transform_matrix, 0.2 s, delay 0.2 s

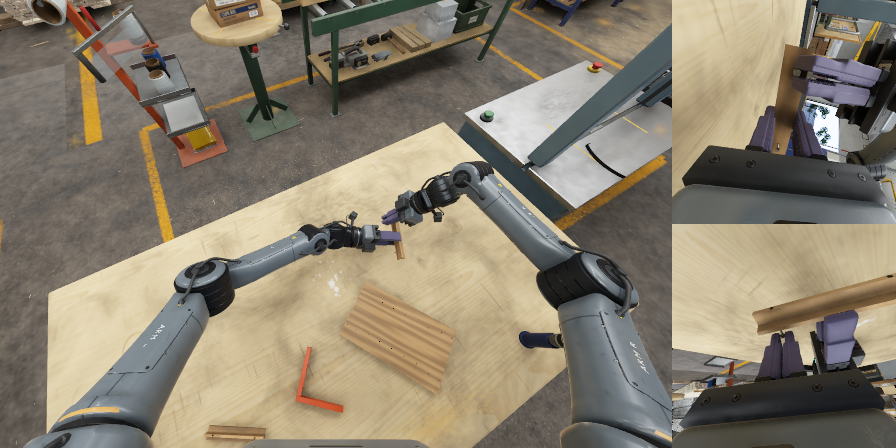R 566 -171 103, 2 56 -83, -100 5 1, 6. L 504 -193 86, 5 -97 -24, 2 -24 97, 28. Base. Head 0 64. Camera 222 0 779, 44 0 -90, 0 -100 0
right matrix: -0.045 -0.999 0.017 0.566 -0.829 0.047 0.558 -0.171 -0.558 0.011 -0.830 0.103; gripper: 0.006
left matrix: 0.999 0.017 0.050 0.504 0.053 -0.237 -0.970 -0.193 -0.004 0.971 -0.238 0.086; gripper: 0.028
base: 0.000 0.000 0.000
head: 0.002 1.118

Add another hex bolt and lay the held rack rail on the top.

right matrix: -0.047 -0.999 0.015 0.568 -0.829 0.048 0.558 -0.178 -0.558 0.014 -0.830 0.102; gripper: 0.000
left matrix: 0.999 0.016 0.052 0.505 0.054 -0.236 -0.970 -0.193 -0.003 0.972 -0.237 0.086; gripper: 0.000
head: 0.004 1.118
